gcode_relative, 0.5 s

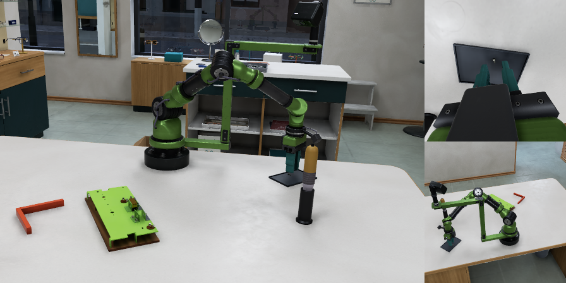R 39 467 35, 0 1 -100, -88 48 0, 27. Camera 1586 345 612, -95 -10 -31, -12 99 4

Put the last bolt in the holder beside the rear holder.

G91 G1 X0.1 Y0.1 Z-11.1 A0.0 B0.0 C1.0 S13.2
